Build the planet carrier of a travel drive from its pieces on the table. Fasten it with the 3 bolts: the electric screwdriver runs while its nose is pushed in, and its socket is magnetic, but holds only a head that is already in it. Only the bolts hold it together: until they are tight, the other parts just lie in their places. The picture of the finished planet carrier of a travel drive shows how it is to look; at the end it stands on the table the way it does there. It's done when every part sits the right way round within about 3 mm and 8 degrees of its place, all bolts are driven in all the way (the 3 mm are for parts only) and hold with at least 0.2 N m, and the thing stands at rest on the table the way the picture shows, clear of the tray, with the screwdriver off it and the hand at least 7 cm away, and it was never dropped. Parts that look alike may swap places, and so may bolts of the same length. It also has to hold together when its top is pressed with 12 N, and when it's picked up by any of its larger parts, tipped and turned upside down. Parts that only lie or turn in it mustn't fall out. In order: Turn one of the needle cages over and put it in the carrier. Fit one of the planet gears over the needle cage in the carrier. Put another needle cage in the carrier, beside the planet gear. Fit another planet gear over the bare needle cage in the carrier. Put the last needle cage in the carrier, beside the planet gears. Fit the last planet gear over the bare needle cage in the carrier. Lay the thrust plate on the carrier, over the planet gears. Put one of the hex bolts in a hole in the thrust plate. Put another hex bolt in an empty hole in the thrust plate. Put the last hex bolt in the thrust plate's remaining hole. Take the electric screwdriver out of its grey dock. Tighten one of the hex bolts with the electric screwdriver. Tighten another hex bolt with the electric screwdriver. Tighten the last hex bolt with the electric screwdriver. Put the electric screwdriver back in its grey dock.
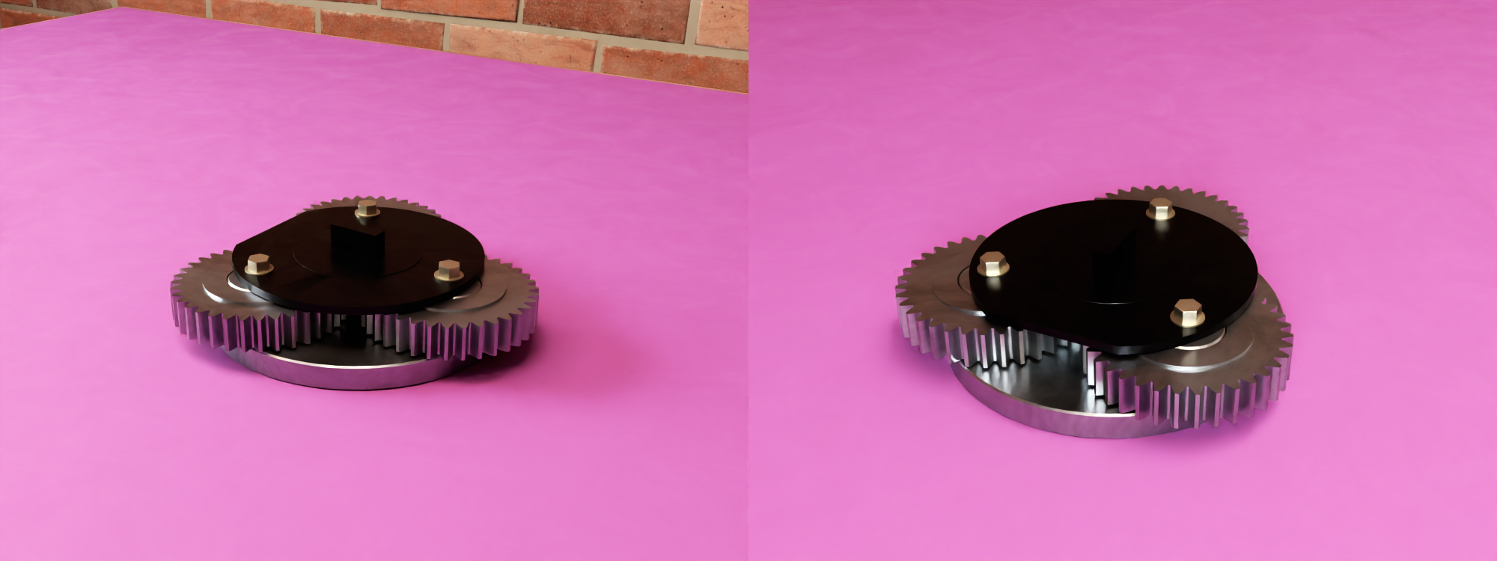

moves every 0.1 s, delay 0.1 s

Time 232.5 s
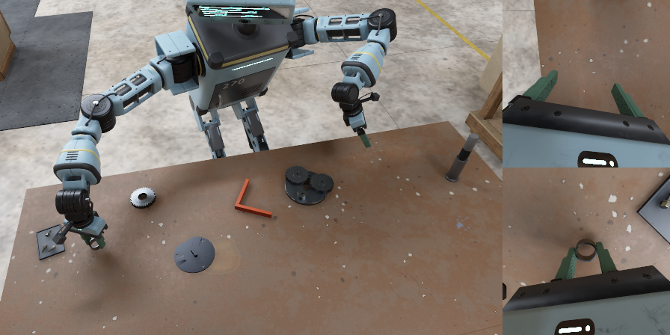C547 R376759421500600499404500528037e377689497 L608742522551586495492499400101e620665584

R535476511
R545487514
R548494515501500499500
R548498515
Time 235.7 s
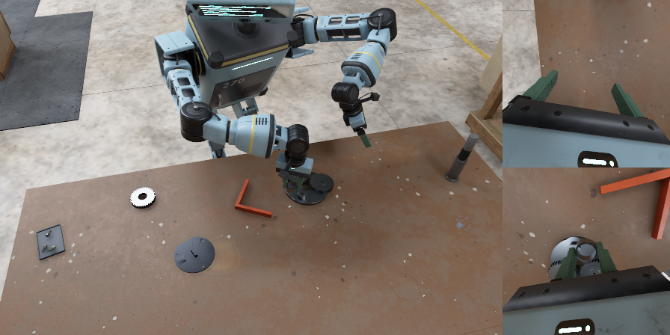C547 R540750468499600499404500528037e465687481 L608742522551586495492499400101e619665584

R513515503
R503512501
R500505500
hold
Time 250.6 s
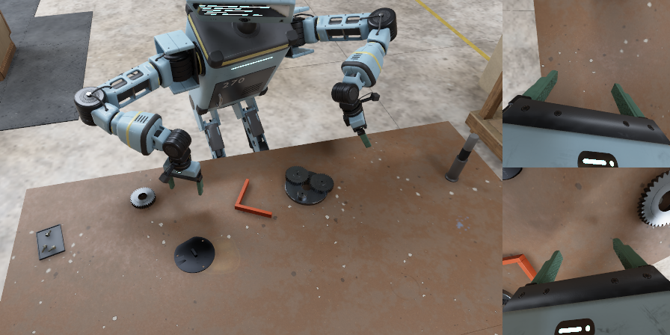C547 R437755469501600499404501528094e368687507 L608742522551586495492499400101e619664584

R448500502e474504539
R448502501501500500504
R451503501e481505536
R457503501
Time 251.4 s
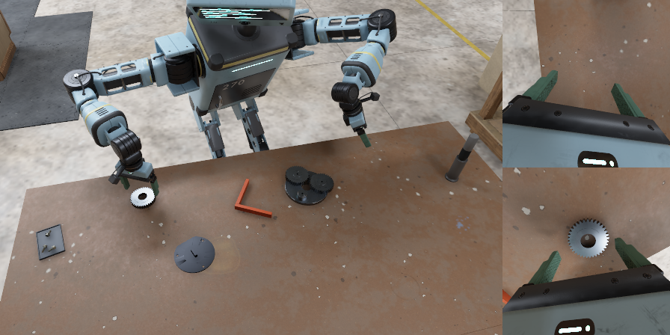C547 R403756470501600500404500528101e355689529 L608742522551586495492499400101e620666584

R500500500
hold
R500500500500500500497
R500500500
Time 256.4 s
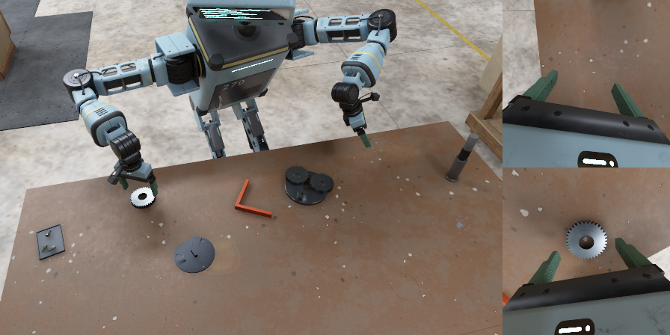C547 R403758470500600500404500528102e356689529 L608742522551586495492499400101e620666584

R499518500
R499518499
R499516500
R499511500
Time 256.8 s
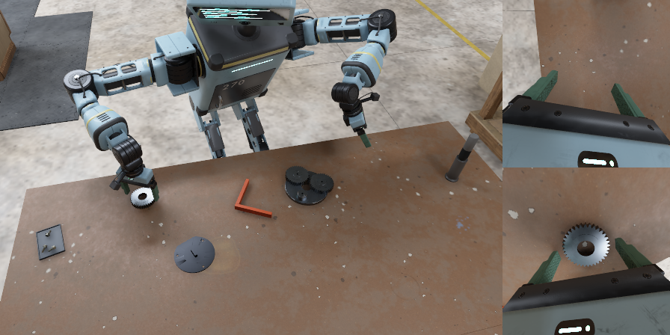C547 R402765470500600500404500528102e356689527 L608742522551586495492499400101e620666584

R499506501
hold
hold
R500499500500501500473
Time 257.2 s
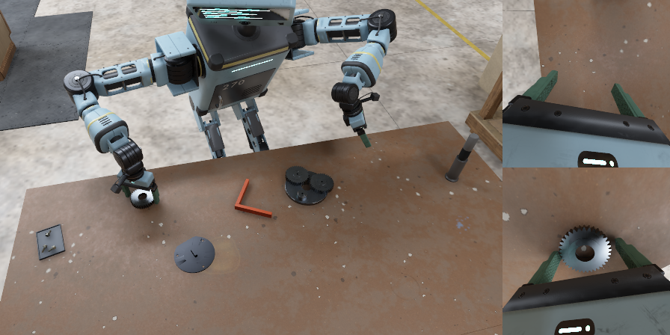C547 R402767470500600500404500528102e356689527 L608742522551586495492499400101e620666584

hold
hold
hold
hold
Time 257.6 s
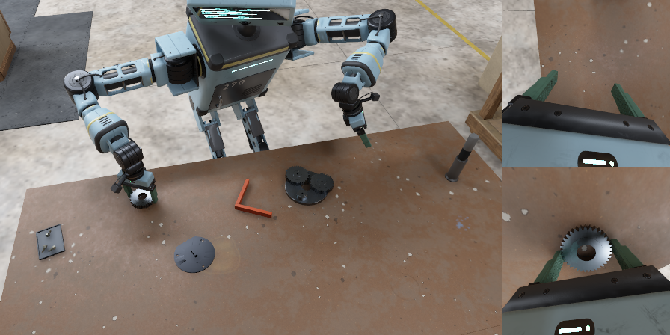C547 R402767470500600500404500528087e356689527 L608742522551586495492499400101e620666584

hold
hold
hold
hold
hold
hold
hold
hold
hold
hold
hold
hold
hold
hold
hold
hold
R500500500
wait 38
R500495500
R501488500
R503475499
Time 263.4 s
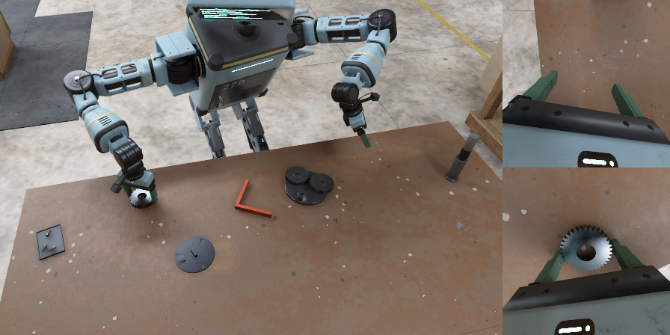C547 R402766470500600500404500529087e356689528 L608742522551586495492499400101e620666584

R506463498
R517463498
R532472498
R544484499
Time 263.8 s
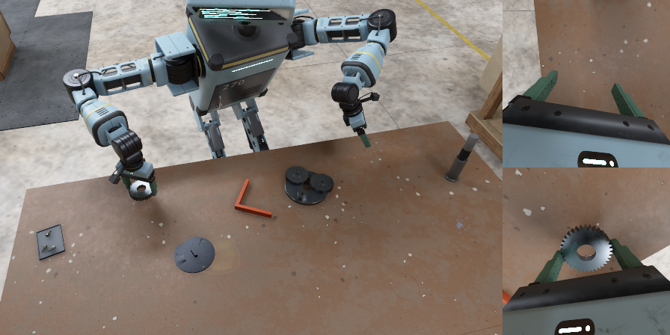C547 R407752469500600500404500529087e357688525 L607742522551586495492499400101e620666584

R548494499
R550499500
R551499501
R551499501e527500464
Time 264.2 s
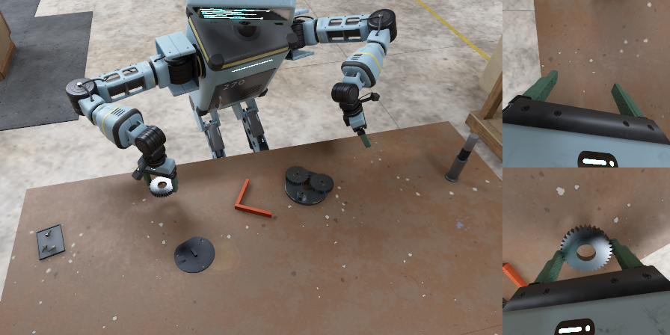C547 R432750469500600500404500529087e366689509 L608742522551586495492499400101e620666584

R549500500
R549500501e532499466
R550499503
R551495502
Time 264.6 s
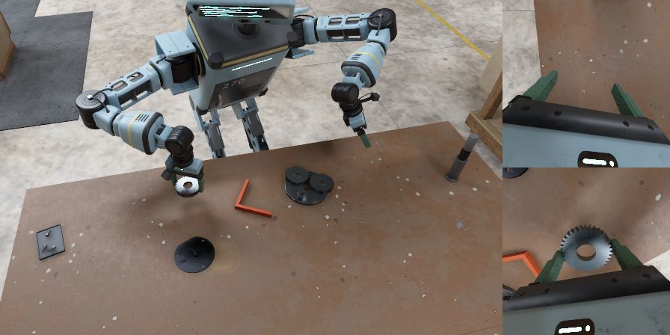C547 R450751469499600500404499529087e381689494 L608742522551586496492499400101e620666584

R551496501
R549498500e542498474
R550497499
R550496500
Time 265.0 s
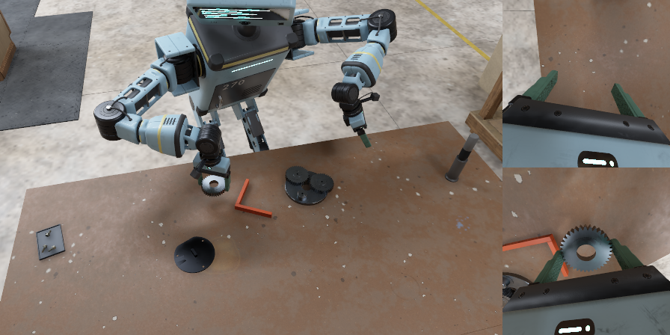C547 R472751469499600500404499529087e400689482 L608742522551586496492499400101e620666584

R549495501
R548497501
R549498500
R549499499
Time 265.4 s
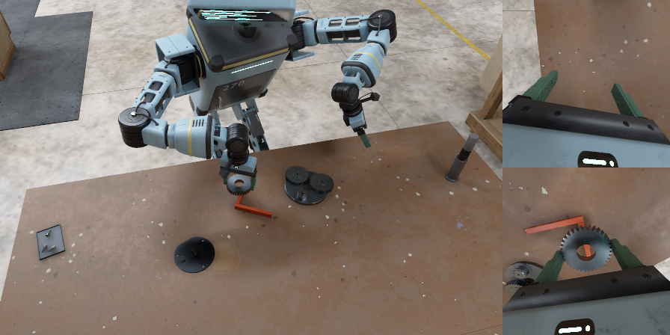C547 R497750469499600500404499529087e420690476 L608742522551586495492499400101e620666584

R550498499e548498496
R550498499
R550498498
R549498498
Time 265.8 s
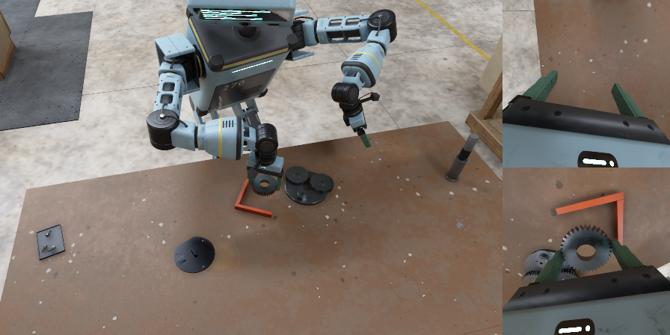C547 R516750469499600500404499529087e442690475 L608742522551586495492499400101e620666584

R549496497
R547499498
R543504500
R531509501
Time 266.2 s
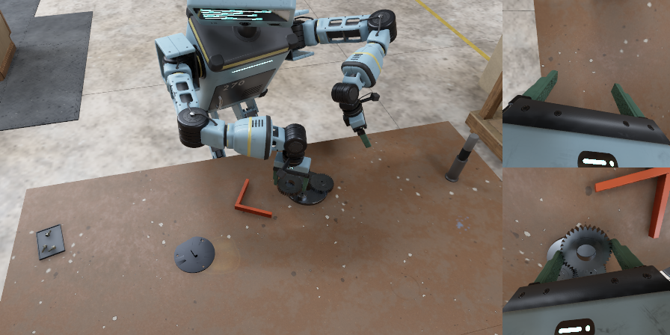C547 R539751468499600500404499529087e463691480 L608742522551586495492499400101e620666584

R516513500
R505511499
R501505499
hold
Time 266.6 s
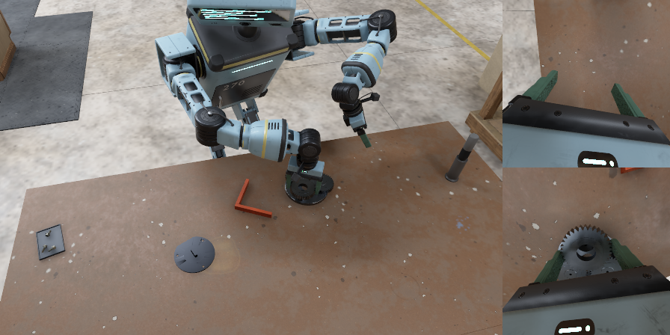C547 R544755468500600500404500529087e468694482 L608742522551586495492499400101e620666584

hold
hold
hold
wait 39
R500500501498500500500
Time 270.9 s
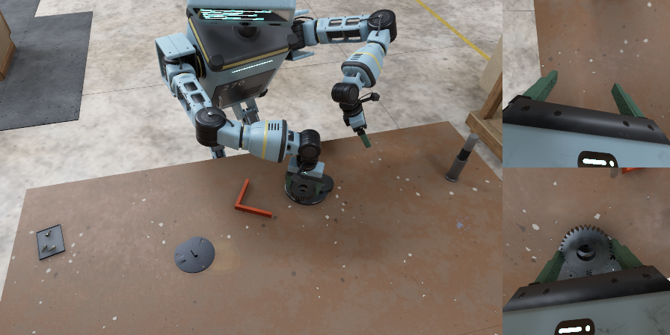C547 R544755468500600500404500529087e468694482 L608742522551586495492499400101e620666584

R500502501496500501500
R500503501495500501500
R501503502495499501500
R500503501496500501500
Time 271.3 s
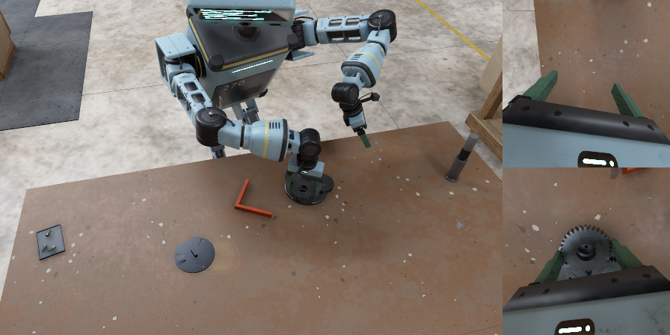C547 R544757468498600493404500528087e469694482 L608742522551586495492499400101e620666584

R500502501496500501500
R499502501
R500502501499500501500
R499502500
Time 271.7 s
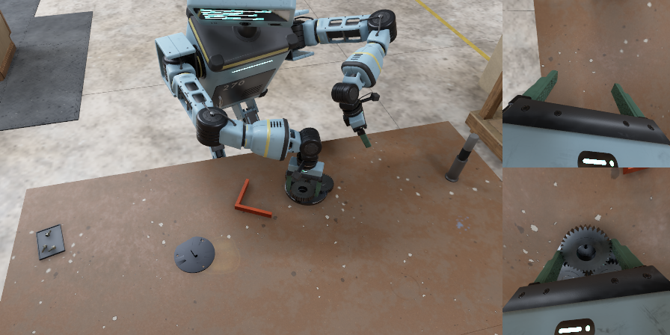C547 R544759469497599490404500528087e469694483 L608742522551586495492499400101e620666584

R500500500
R499499499
R499499498
R499499499501500500500
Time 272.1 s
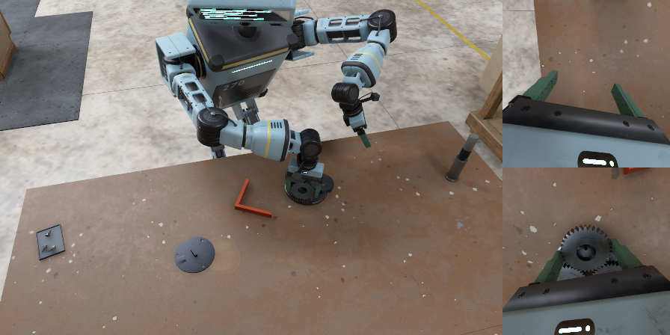C547 R544760468497599490404500528087e469695483 L608742522551586495492499400101e620666584

R499499499502500500500
R500499499503500499500
R500499499503500499500
R500499499504500499500
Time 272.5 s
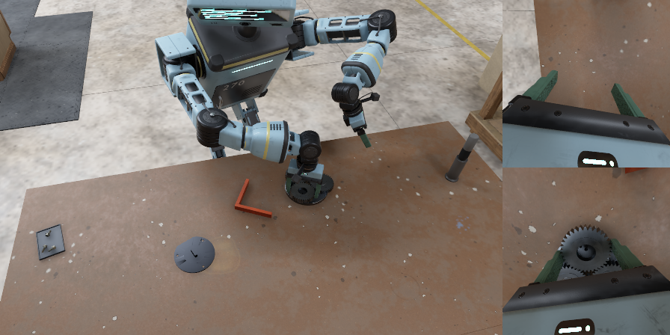C547 R544760468498600495404500528087e469696483 L608742522551586495492499400101e620666584

R499499499504500499500
R499500500503500499500
R499501500
R499502500501500500500
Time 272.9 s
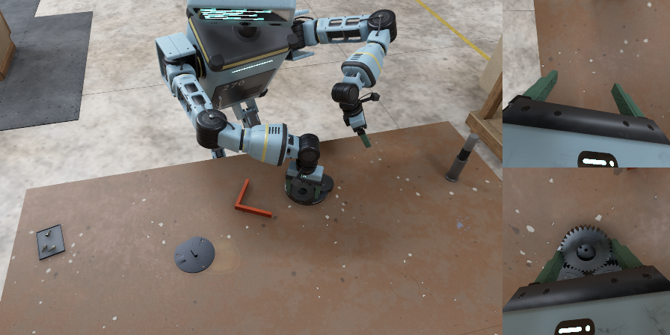C547 R544761468500600499404500528087e468697482 L608742522551586495492499400101e620666584

R499503500
R500504500
R500504500
R500503500
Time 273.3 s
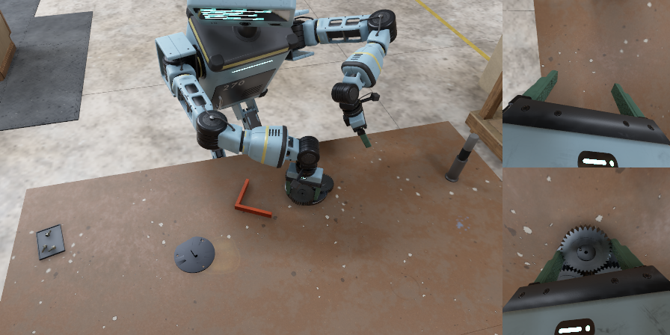C547 R544763468500600500404500528087e469698483 L608742522551586495492499400101e620666584

R500503500
R500502500
hold
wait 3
R500503500500500500514
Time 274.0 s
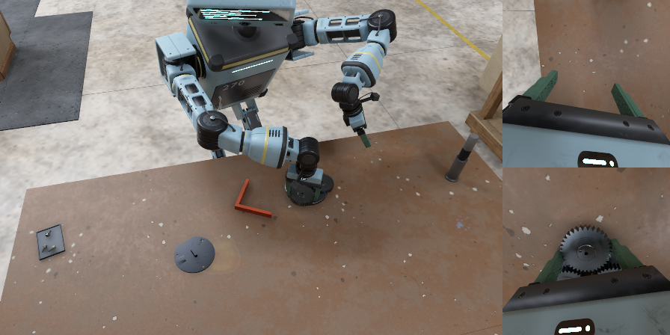C547 R544763468500600500404500528087e469698483 L608742522551586495492499400101e620666584

hold
hold
hold
hold
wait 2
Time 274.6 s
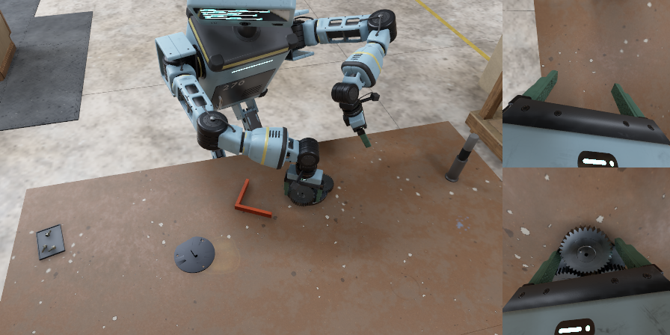C547 R544764468500600500404500528101e469699483 L608742522551586495492499400101e620666584

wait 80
R500499500
R500493500
R500484500500501500503
R496473499500503500500
R492466496500506500493
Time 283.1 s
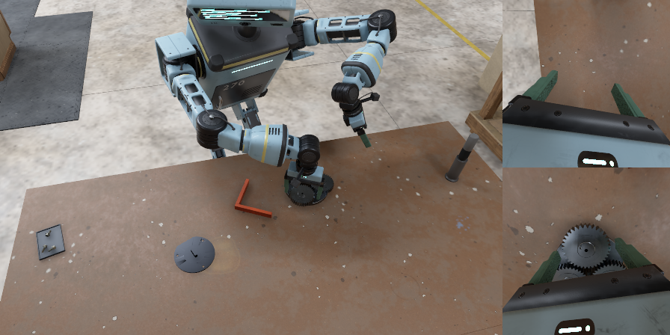C547 R543758468500600500404500530104e468695482 L608742522551586495492499400101e620666584

R485474490500511500500
R478488486500515500495e480490492
R475498483500518500500
R475501482500519500495
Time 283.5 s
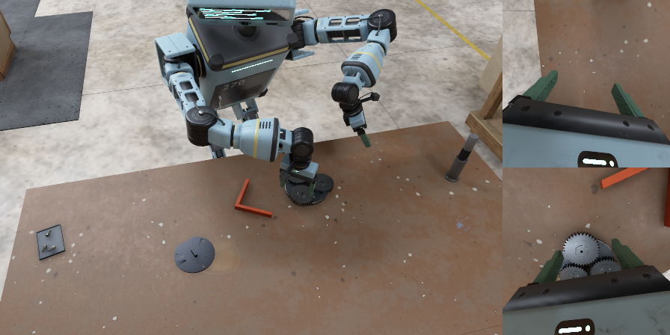C547 R535750462500600499413500549090e459690479 L608742522551586495492499400101e620666584

R475503484500518500500
R475501484500518500496
R474501484500518500500
R473502484500518500495
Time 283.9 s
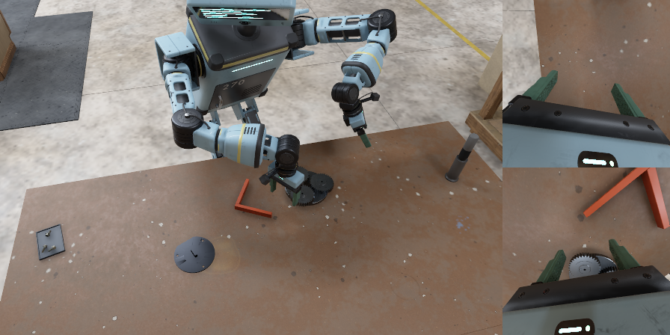C547 R523751455500600500430500571081e449691476 L608742522551586495492499400101e620666584

R473502484500518501500
R474500483500518501496
R475500484500518500500
R475501484500518500495
